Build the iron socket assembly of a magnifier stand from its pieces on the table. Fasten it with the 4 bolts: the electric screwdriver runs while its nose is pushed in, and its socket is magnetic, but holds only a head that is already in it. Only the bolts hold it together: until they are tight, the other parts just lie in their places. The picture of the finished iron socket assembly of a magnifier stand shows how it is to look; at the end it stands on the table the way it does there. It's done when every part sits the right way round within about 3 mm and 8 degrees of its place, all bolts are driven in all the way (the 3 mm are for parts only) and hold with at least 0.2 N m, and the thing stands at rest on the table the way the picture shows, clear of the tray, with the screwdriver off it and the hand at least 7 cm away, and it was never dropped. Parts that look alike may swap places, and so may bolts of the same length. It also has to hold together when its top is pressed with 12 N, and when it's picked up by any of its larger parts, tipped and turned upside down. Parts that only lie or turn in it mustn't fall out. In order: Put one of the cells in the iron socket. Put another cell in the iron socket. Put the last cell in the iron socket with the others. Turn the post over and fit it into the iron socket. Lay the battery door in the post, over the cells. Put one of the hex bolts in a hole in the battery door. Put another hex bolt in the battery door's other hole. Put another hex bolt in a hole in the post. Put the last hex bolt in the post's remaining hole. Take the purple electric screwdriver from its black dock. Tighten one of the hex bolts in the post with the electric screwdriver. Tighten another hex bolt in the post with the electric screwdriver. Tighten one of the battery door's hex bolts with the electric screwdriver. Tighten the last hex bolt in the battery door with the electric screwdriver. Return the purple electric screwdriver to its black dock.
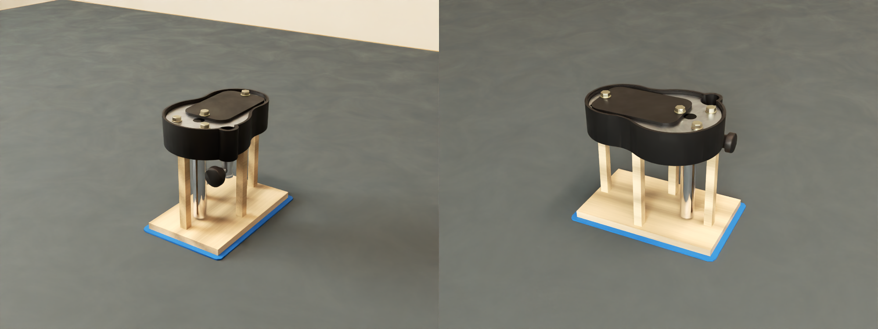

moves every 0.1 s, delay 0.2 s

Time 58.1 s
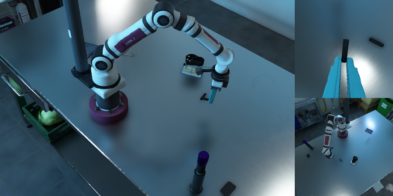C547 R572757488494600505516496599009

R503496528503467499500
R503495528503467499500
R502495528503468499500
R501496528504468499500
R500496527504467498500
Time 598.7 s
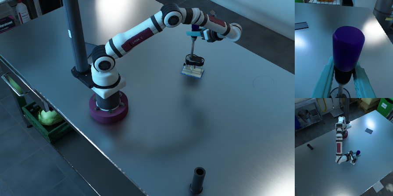C547 R553723562443547567576500565029

hold
hold
hold
hold
hold
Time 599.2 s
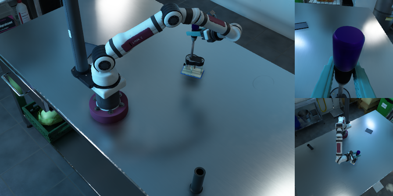C547 R553723562443547567576500565029

hold
hold
hold
hold
hold
hold
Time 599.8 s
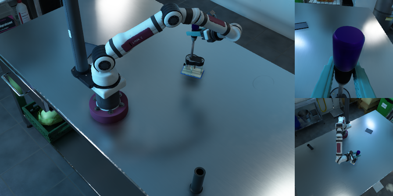C547 R553723562443547567576500565029

R500499500
R500497500
R500495500
hold
hold
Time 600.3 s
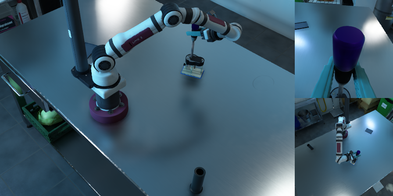C547 R553723562443548567576500565029

hold
hold
hold
hold
R498499497
